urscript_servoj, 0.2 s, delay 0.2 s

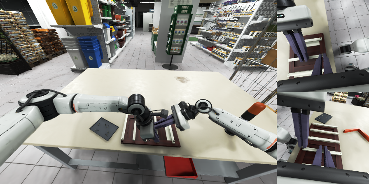R joints 50 46 -61 93 -76 60 -62, 468 -79 38, 0 75 -66, 100 0 0, 9. L joints 78 19 -92 104 -100 65 -5, 388 -70 47, 0 -38 -92, -100 -1 0, 6. Torso joints 301. Base. Head 4 38. Camera 156 6 523, 79 5 -61, 7 -100 0
servoj([0.8645, 0.8053, -1.0719, 1.6283, -1.3214, 1.0495, -1.0779]) # right
rq_move(237) # right
servoj([1.3700, 0.3376, -1.6061, 1.8167, -1.7514, 1.1276, -0.0795]) # left
rq_move(243) # left
set_torso([0.301])
set_base([0.000, 0.000, 0.0000])
set_head([0.0692, 0.6622])

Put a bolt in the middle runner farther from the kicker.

servoj([0.8640, 0.8026, -1.0756, 1.6251, -1.3254, 1.0504, -1.0761]) # right
rq_move(236) # right
servoj([1.3598, 0.3367, -1.6129, 1.8083, -1.7597, 1.1191, -0.0857]) # left
rq_move(254) # left
set_base([0.000, 0.000, -0.0002])
